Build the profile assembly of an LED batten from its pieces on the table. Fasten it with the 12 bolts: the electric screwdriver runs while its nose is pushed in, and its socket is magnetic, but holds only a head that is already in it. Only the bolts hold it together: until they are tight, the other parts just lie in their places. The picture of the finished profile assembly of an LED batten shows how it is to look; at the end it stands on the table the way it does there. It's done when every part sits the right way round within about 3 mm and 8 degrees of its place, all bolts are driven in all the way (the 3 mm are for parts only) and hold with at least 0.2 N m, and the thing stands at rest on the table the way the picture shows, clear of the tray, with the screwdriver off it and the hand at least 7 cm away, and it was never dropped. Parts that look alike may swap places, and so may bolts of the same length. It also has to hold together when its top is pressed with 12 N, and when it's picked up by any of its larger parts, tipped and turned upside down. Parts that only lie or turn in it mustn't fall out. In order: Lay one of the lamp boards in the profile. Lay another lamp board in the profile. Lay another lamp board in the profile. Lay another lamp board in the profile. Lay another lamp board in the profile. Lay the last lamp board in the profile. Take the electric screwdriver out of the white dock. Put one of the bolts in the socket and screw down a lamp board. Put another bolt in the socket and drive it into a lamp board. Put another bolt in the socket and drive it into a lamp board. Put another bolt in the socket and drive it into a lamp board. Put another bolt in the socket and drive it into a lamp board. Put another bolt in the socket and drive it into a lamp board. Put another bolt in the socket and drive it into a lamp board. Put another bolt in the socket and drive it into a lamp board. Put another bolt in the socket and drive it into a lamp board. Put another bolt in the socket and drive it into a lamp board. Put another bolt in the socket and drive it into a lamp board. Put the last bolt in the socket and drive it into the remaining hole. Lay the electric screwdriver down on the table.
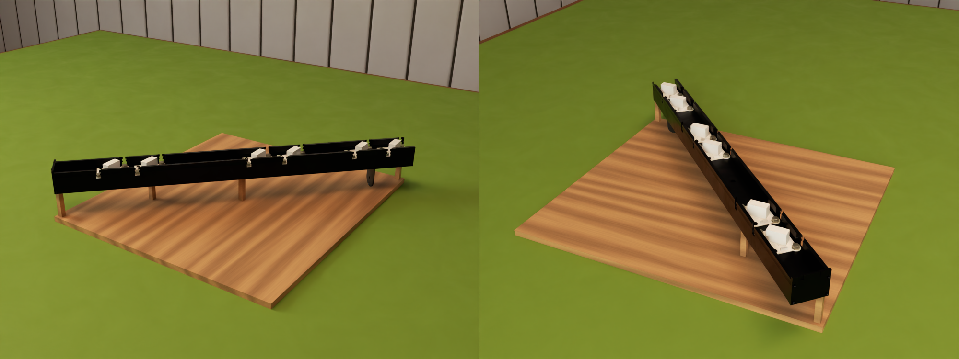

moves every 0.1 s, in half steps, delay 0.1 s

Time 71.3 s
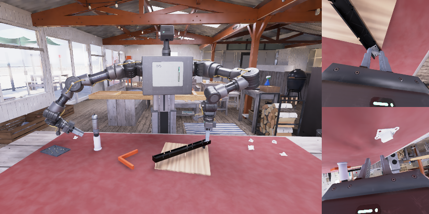C514 R359625546578559520475500597028e357534542 L571618508500600500521500598023e626522505

R496500504495494510500
R488498508489488521500
R477494510481480533500
R468492510475476544500
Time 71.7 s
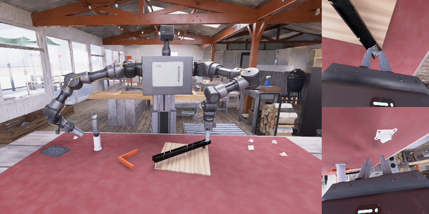C514 R357625548569569521467503595028e353525549 L571618507500600500521500598023e626522505

R463490507471472551500
R464490505469472552500
R462490505469470552500
R462488505470472554500
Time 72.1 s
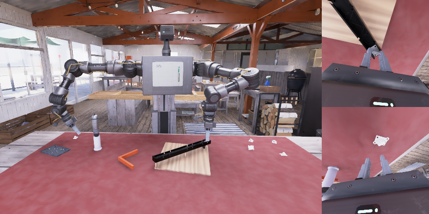C514 R350623549536592515447506585028e350504564 L571618508500600500521500598023e626522505

R464488505472474550500e504440558
R470488506477476543500
R476492506481482533500
R481494503486488523500
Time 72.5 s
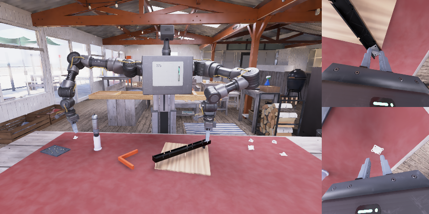C514 R343621550506600503433502574028e351495573 L571618508500600500521500598023e626522505

R490496501492494512500
hold
hold
hold
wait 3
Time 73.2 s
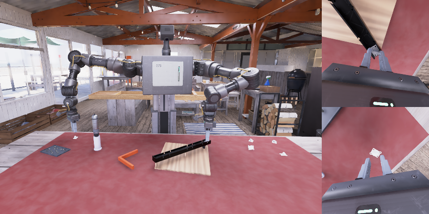C514 R342620550500600500431500572028e351493575 L571618508500600500521500598023e626522505

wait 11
R500508500500498500500
R500524500
R501536501
R500540500
R501536501
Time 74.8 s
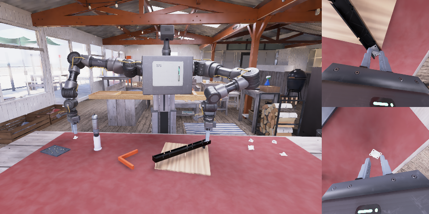C514 R342625550500600500430500572028e350498571 L571618508500600500521500598023e626522505

R500528500
R501516501
R500506500
hold
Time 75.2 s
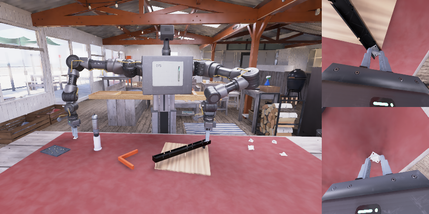C514 R342630550500600500430500572028e350501569 L571618508500600500521500598023e626522505

hold
hold
R500500500
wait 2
R500500500500500500497
R500500500500500500496
R500500500500500500509
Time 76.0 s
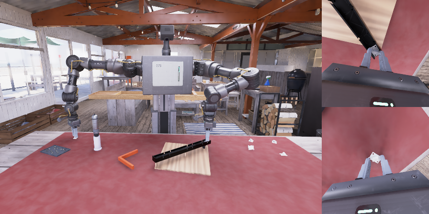C514 R342630550500600500430500572024e350501569 L571618508500600500521500598023e626522505

R500500500500500500497
hold
R501500501500500500497
R501500501500500500497
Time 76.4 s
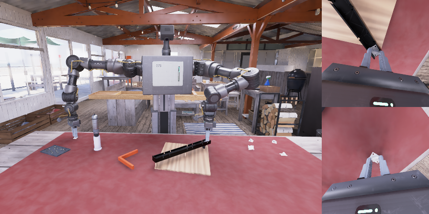C514 R342630550500600500430500572021e350501569 L571618508500600500521500598023e626522505

hold
R500498500500500500497
R500498500500500500497
hold
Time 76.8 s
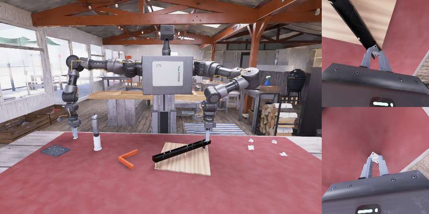C514 R342630550500600500430500572022e350501569 L571618508500600500521500598023e626522505

R500500500499500501497
hold
R500500500500500500500
R500500500501500499496
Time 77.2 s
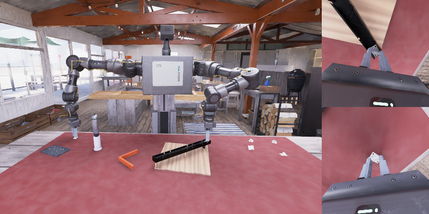C514 R342630550500600499430500572022e350501569 L571618508500600500521500598023e626522505

R501500499500500500509
R501500499500500500497
hold
hold
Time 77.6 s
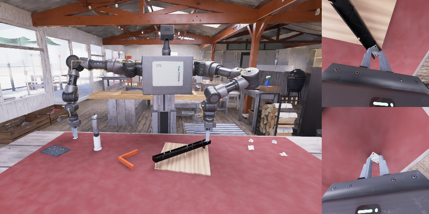C514 R342630550500600500430500572018e350501569 L571618508500600500521500598023e626522505

R500500500
hold
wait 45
R500488500 L501496501
R500468497 L501490501
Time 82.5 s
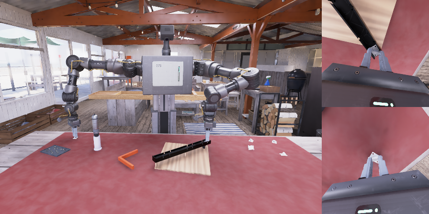C514 R342630550500600500430500572017e350500569 L571618508500600500521500598023e626522505

R504454480500502500500 L501482499
R510454451500506500500 L501476499
R514466420500510500500 L507472499500498500500
R518480400500514500500e497526479 L513472499500496500500
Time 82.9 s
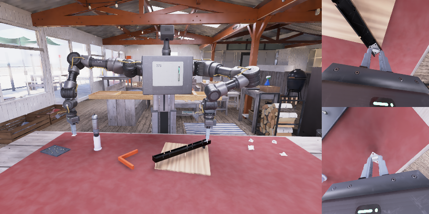C514 R344621541500600499433501574017e350496571 L572613508499600500520500598023e627519505

R520488391500514500500 L519476497501490499505
R520488391500514500500 L523484498501480499500
R518488392501514501500 L530492497501474499504
R521490392500514500500 L540498496501470499500
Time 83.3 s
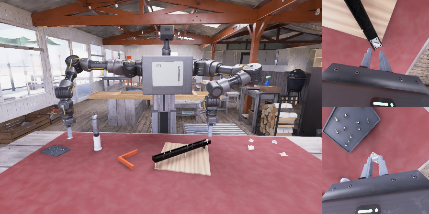C514 R348619517500600500442500581017e350504563 L577610507500600501506499600027e631515508

R527490392500514500500 L541502495503470497500
R536492397500514500500 L543504496503470497500
R549492399500516500500 L544504495503470497503
R558492407501516501500 L544504495501470499500
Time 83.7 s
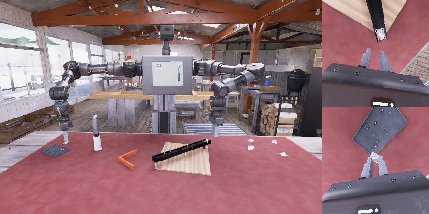C514 R354617499500600500449501586017e351514550 L585610506501600503488497599027e637515513

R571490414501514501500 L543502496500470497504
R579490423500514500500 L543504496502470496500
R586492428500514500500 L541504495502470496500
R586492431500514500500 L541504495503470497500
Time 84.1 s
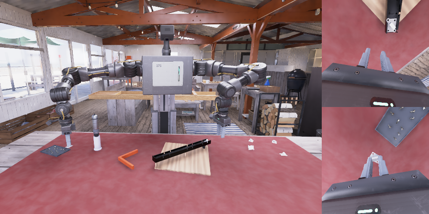C514 R369615483500600500459500591017e356522537 L593611505503600504467497594031e643515518

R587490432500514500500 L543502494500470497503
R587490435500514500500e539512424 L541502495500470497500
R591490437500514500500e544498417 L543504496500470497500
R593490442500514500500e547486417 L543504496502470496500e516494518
